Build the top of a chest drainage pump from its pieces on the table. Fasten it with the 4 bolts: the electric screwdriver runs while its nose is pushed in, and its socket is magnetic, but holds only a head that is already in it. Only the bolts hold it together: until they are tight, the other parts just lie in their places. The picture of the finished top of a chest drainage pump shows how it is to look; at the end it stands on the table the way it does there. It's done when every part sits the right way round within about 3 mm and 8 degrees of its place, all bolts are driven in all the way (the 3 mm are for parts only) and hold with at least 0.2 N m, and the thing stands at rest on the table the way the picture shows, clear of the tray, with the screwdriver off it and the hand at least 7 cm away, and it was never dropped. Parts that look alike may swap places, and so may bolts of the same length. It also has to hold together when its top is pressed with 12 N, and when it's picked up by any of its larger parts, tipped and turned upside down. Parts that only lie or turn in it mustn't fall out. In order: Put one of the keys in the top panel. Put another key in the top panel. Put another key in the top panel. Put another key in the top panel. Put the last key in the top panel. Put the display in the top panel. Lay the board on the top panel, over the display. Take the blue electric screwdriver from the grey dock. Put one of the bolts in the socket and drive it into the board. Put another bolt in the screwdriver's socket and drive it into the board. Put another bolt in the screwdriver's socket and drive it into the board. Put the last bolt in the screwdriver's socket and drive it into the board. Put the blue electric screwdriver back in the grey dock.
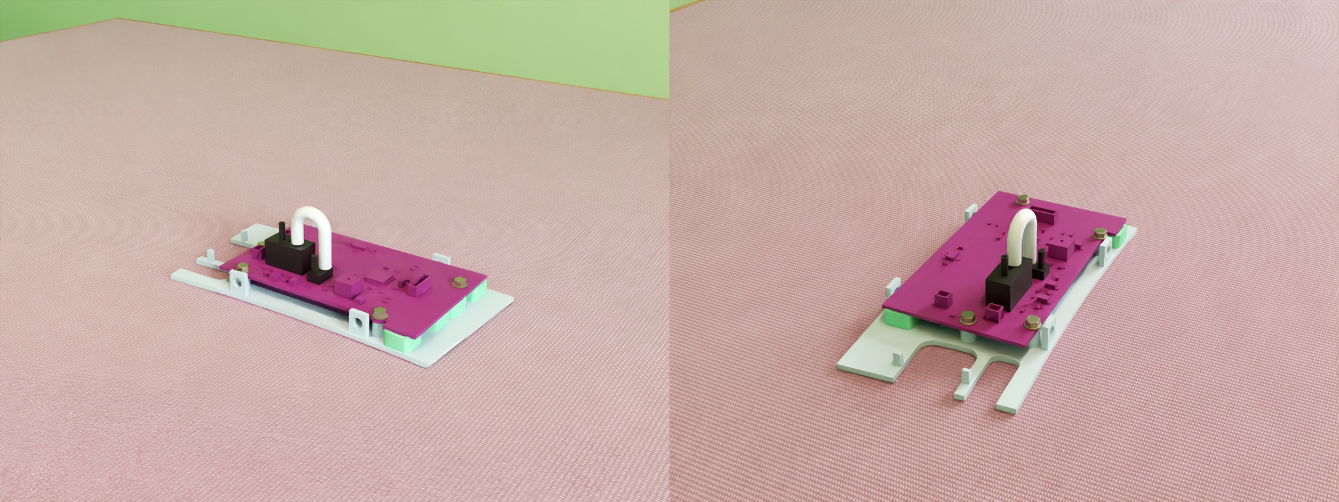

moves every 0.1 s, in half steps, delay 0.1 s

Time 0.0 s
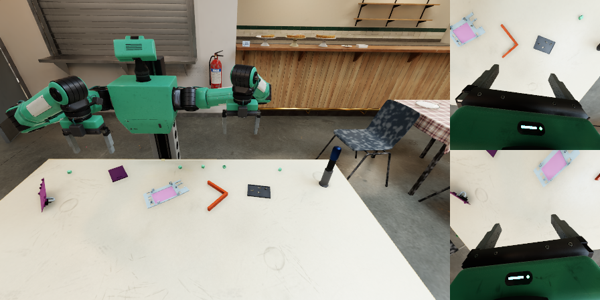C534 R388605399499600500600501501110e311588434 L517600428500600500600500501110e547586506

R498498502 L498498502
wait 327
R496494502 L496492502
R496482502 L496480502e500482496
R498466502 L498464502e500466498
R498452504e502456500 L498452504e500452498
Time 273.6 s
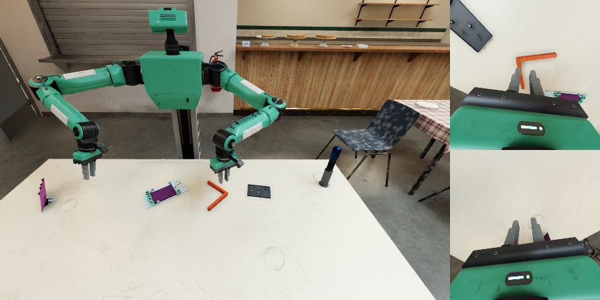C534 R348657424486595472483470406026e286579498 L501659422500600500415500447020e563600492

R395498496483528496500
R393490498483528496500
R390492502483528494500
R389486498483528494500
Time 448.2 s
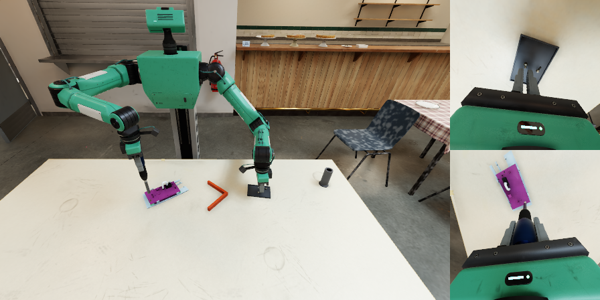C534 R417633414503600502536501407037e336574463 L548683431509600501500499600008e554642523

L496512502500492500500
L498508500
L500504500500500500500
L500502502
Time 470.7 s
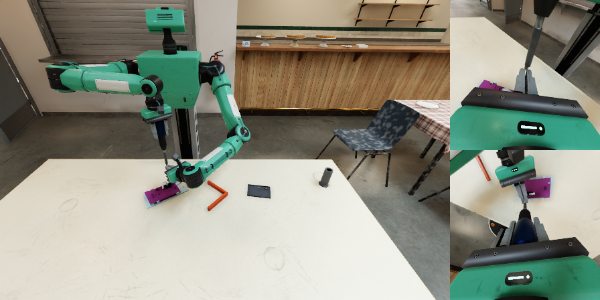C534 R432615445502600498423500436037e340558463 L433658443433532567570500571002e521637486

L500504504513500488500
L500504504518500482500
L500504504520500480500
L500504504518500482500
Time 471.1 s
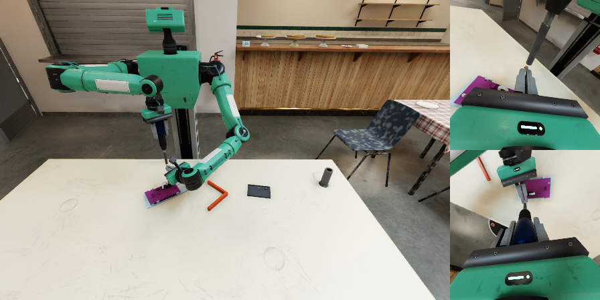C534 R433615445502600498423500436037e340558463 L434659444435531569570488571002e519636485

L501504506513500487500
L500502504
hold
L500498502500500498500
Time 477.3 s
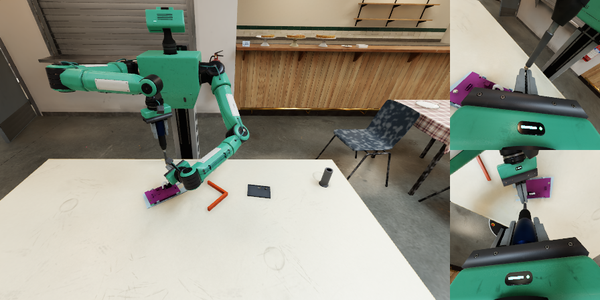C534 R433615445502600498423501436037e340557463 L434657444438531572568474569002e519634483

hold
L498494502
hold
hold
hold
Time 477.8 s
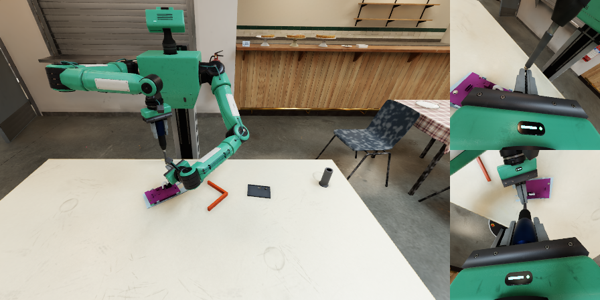C534 R432615445502600497423500436037e340557463 L434657444438531572568474569002e519634483

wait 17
L502494502
L502494504
L503496506
L501496506496500504500
L500496504491500509500
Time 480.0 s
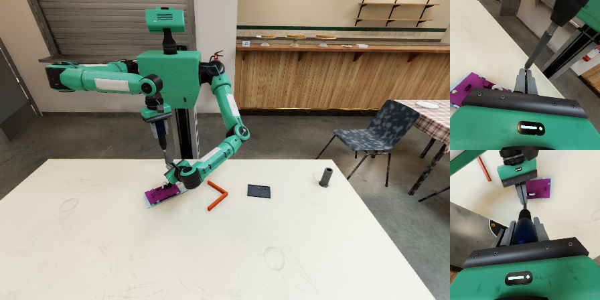C534 R433615445503600497423501436037e340557463 L434657445438531572568475569002e519634483

L498496502486500516500
R498500502500498502500 L496498500482500520500e504502504
R498500502500482502500 L496498498482500520500
R498500502500464502500 L496498498484500516500
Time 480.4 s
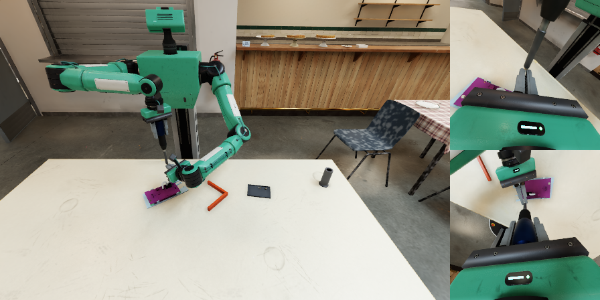C534 R433615445503600498424501435037e340557463 L434657444435532569570490571002e521635485

R498500500500440502500 L498496500489500511500
R498498498500424500500 L498496500
R498498498500416500500 L500496500498500502500
R498500500500414500500
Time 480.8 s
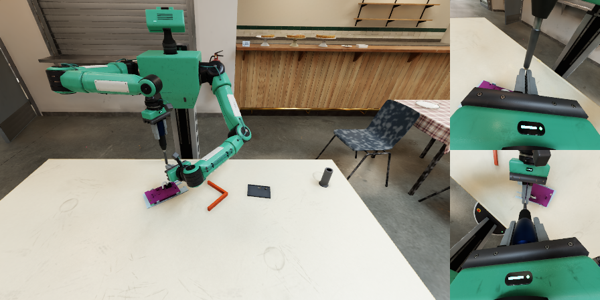C534 R433615444503600499460500408037e340559463 L433657444432532567570499571002e522636486

R498500500500412500500
R498498502500416500500
R498498502500432500500
R498498502500450500500
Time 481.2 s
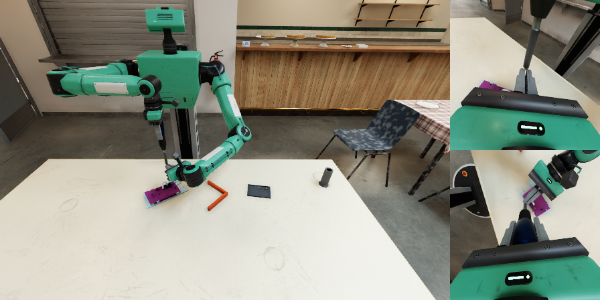C534 R432615444503600501520500402037e340562462 L433657444432532566570500571002e522636486

R500500502500472500500
R500500502 L498498502
hold
R498498502
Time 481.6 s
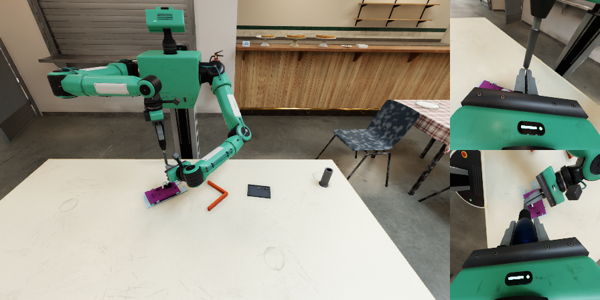C534 R433615444503600501537500407037e340563462 L433657444432532566570500571002e522636486

hold
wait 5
L500498502
L500502502
L500504504502500500500
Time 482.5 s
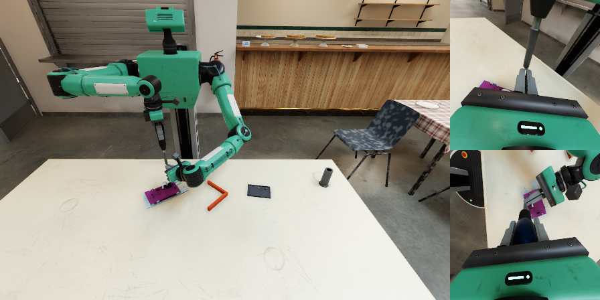C534 R432615444503600501537500407037e340563462 L433657444432532566570500571002e522636486

L500508504507500493500
L500508504513500487500
L500506504518500482500
L500504504520500480500
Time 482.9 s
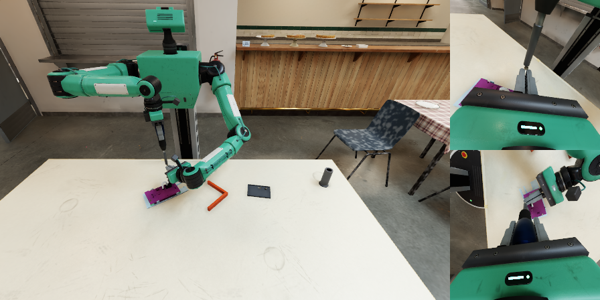C534 R432615444503600501537500407037e340564462 L434658444433531568570495571002e521636485

L502504504518500482500
L500502504515500486500
hold
hold
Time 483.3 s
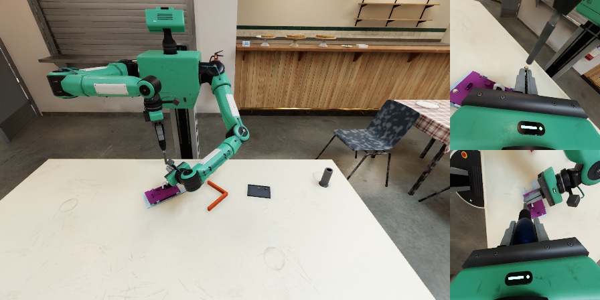C534 R432615444503600501537500407037e340563462 L434660444438530572568475569002e519635483

hold
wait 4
L500500502500500498500
hold
hold
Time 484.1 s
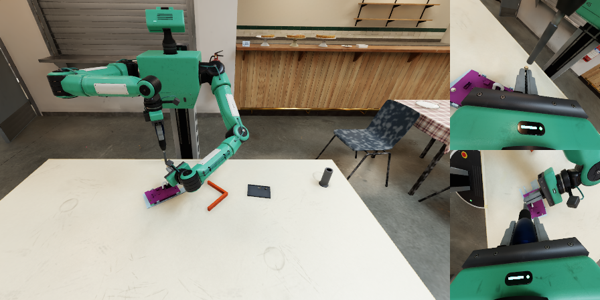C534 R432615444503600501537500407037e340563462 L434660444438531572568474569002e518635483

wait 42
L498494504
L496492504
L494490505
L496488504
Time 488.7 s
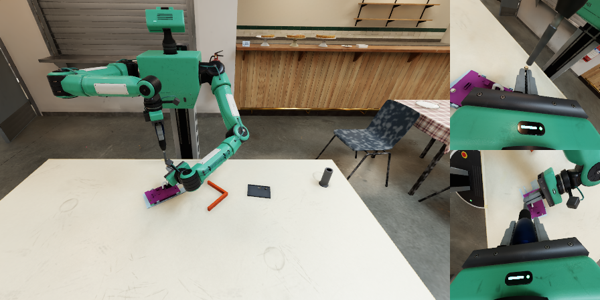C534 R432615444503600501537500407037e340563462 L434659445438531572567474569002e519634483

L498488504
L498490502
L498492502
L498494502
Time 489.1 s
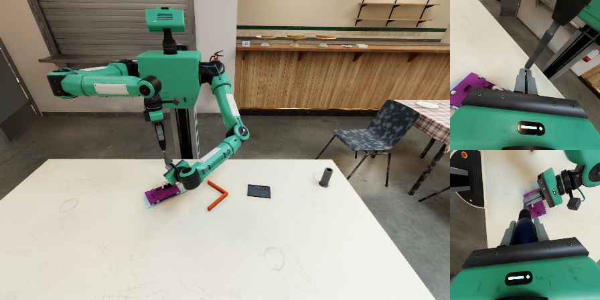C534 R432615444503600501537500407037e340563462 L433657445438531572567474569002e519634483

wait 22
L500496502
hold
L502494504
L502494504498500502500
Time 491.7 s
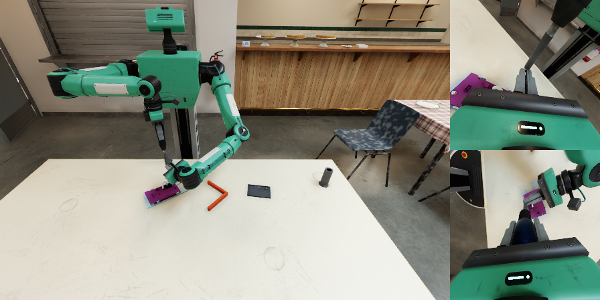C534 R432615444503600501537500407037e340563462 L433657445438531572567474569002e519634483

L500494504493500507500
L498496502489500511500
L498496500484500516500
R498498502498508500500e500494500 L496496498480500520500
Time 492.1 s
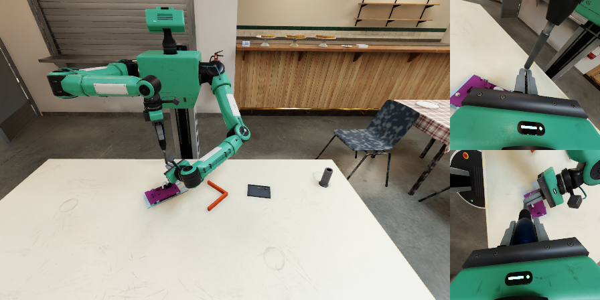C534 R432615444503600502537501407037e340564462 L434657445436532570568481570002e520635484

R498498502498524500500 L496496498482500518500
R498500504498546500500 L496496498486500516500
R498500504498568500500 L496496500491500509500
R500498504500580500500
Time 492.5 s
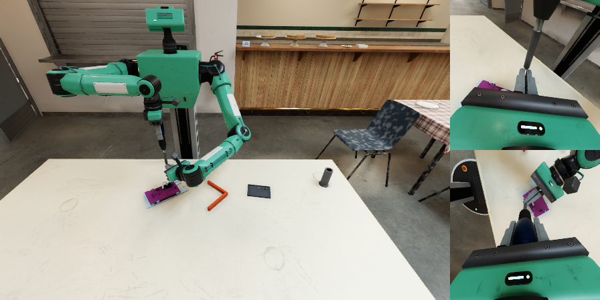C534 R432615444503600501514500401037e339562462 L433657444433532566570498572002e521636486

R500498504500586500500
R501496506500586500500e502486502
R501496506498586500500 L498498502
R501494506498578498500
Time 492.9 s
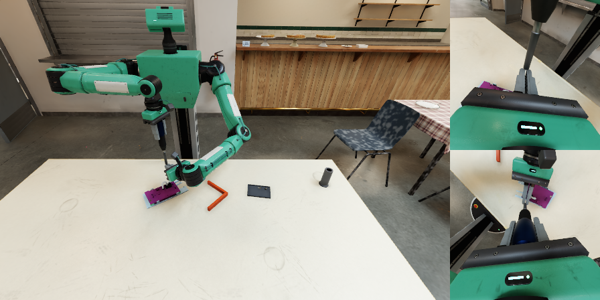C534 R432615444503600499455500411037e340560463 L433656444432532566570499572002e521636486

R498494504500564498500
R498496502500542498500
L498500502
R500496502500504500500
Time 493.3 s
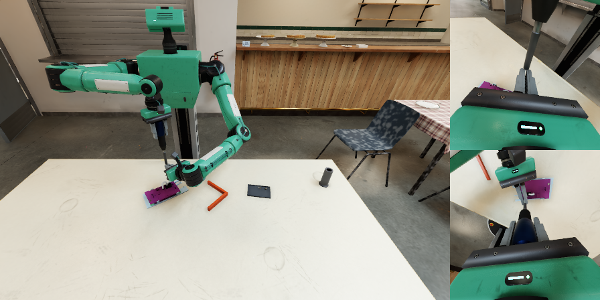C534 R432615445502600497423500436037e340558463 L433656444432532566570499572002e521636486

hold
R500494502500500498500
hold
hold
hold
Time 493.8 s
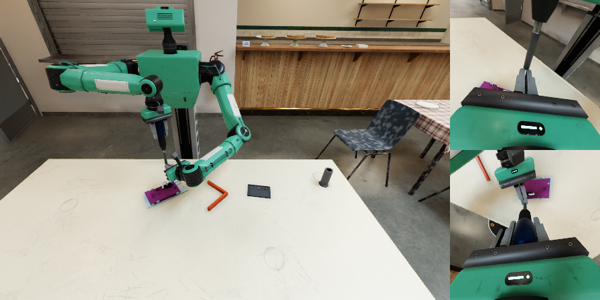C534 R432615445502600497423500436037e340558463 L433656444432532566570499572002e521636486

hold
hold
hold
hold
hold
hold
hold
L498500502
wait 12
L498498502
L498498502500500500514
L498500504498500500507
L498500504
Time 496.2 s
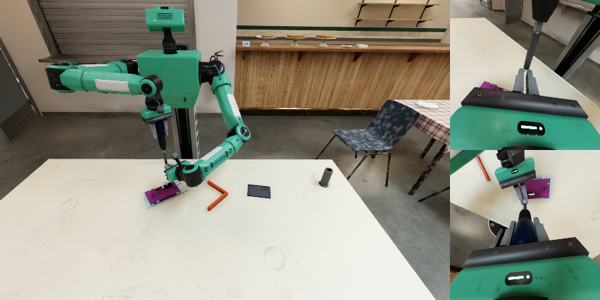C534 R432615444502600497423500436037e340558463 L433656444432532567570499571010e521636486

L500498502500500500500
L502496500
L508494497
L513492490
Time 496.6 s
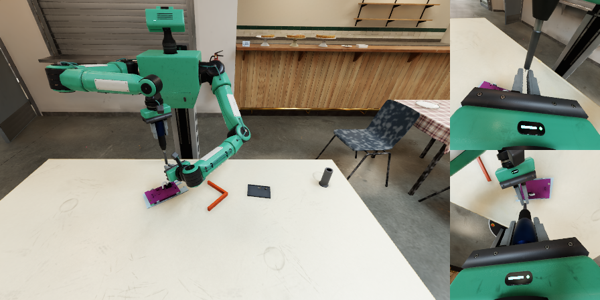C534 R432615445503600497423500436037e340558463 L433656444432532567570500571009e521636486

L520494480498500498500
L525500469496498496500
L518520462493498493500
L505546455488496487491
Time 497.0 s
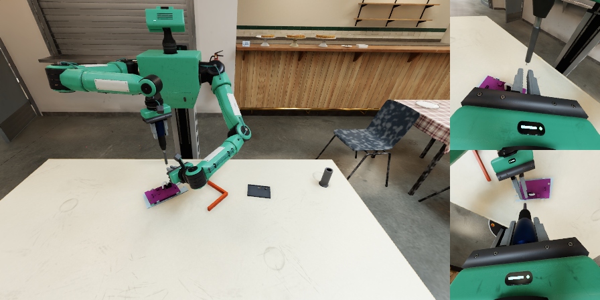C534 R432615445503600497423500436037e340558463 L438656438432534565569500572009e521634484

L489568457484494482500
L480580466482492480500
R498496504 L480576482484492484500
R498498504 L485564494489494489500
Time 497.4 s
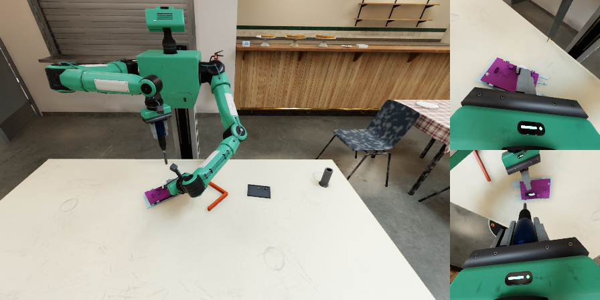C534 R432615444503600497423500436037e340558463 L435671430435548558566499575000e515632480

R500506504 L492546501
R500516504 L494532503
R500528504 L498522504498500498500e493502495
R498538502 L498514504
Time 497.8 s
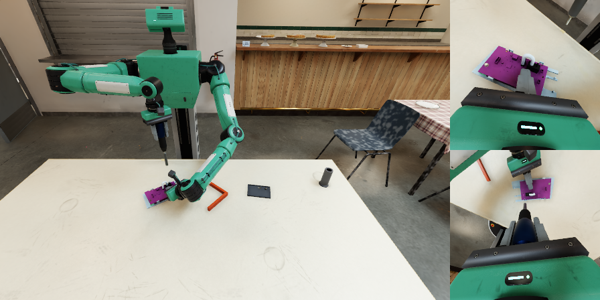C534 R432618445503600497423500436037e340559463 L434681429435552555565500576000e512634481

R498544502e504522496 L500506502
R498544500 L498502500
R500544502
R502546504
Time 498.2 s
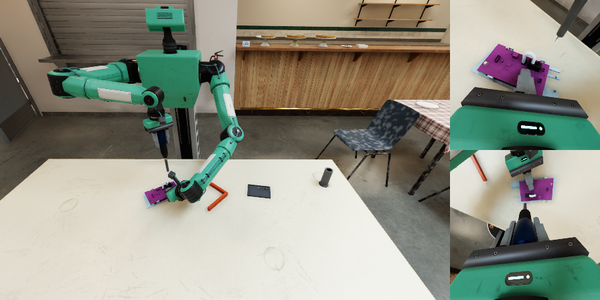C534 R432628445503600497423500436037e340563462 L433682429435553555565500576000e511633481

R504538502
R502534502
R498528502
R498524504
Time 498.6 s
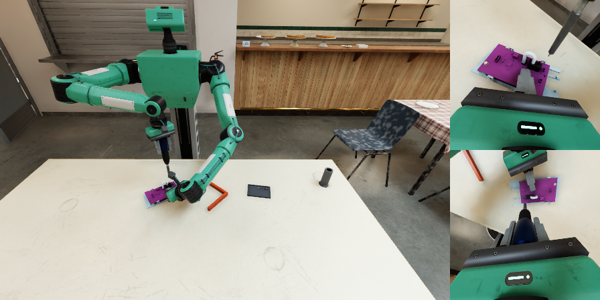C534 R433636445503600497423500436037e341568461 L433682429435553555565500576000e511633480

R498518504
R500512502
hold
R500500502
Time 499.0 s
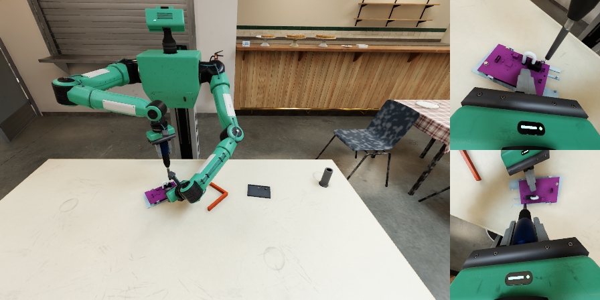C534 R433641445503600497423500436037e341571461 L433682429435553555565500576000e511634480

hold
R500496502
hold
hold
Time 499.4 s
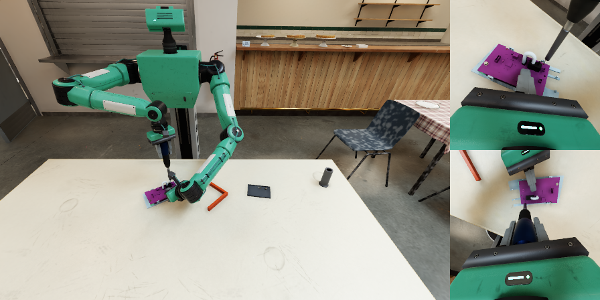C534 R433641445503600497423500436037e341571461 L433682429435553555565500576000e511634480

hold
hold
hold
hold
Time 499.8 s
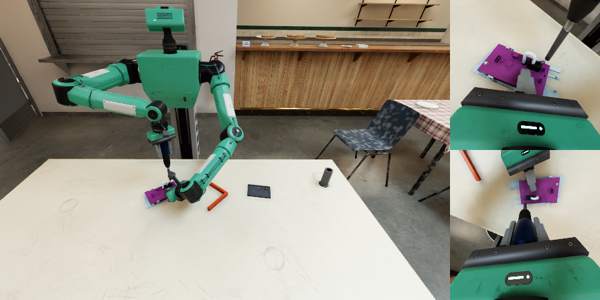C534 R433641445503600497423500436037e341571461 L433682429435553555565500576000e511634480

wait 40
R498500502 L500502504
R498504502 L500504504
R498508500 L500506504
R498508498 L498508502
R498508500
